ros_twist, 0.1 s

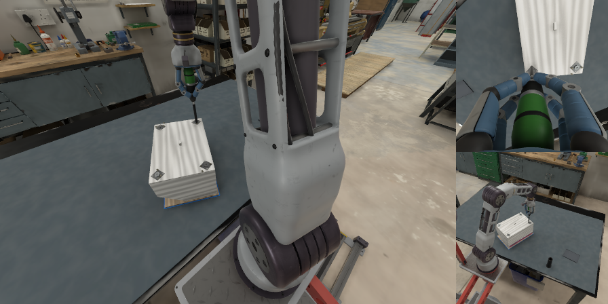R 811 -127 309, 0 2 -100, 49 87 2, 4, tips 19 -10 145, 18 10 145, -18 12 145, -18 -12 145. Base. Camera 292 138 570, 53 -45 -72, -65 -76 0

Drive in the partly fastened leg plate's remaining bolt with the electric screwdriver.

twist: {linear: {x: 0.001, y: 0.000, z: -0.013}, angular: {x: 0.00, y: 0.00, z: 0.00}}
gripper: {position: 0.000}
thumb: {thumb_x: 0.000, thumb_y: 0.000, thumb_z: 0.000}
index: {index_x: 0.000, index_y: 0.000, index_z: 0.000}
middle: {middle_x: 0.000, middle_y: 0.000, middle_z: 0.000}
ring: {ring_x: 0.000, ring_y: 0.000, ring_z: 0.000}
cmd_vel: {linear: {x: 0.000, y: 0.000}, angular: {z: 0.00}}
